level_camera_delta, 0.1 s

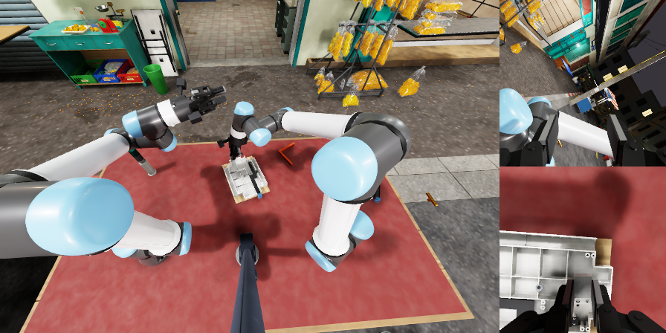R -89 703 551, -24 97 -9, -44 -3 90, 17. L -101 328 505, 91 -9 41, 11 -88 -45, 50. Camera 852, 0 83 56, 100 0 0

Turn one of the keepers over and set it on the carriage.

R467517497505505485483 L500500500500500499500
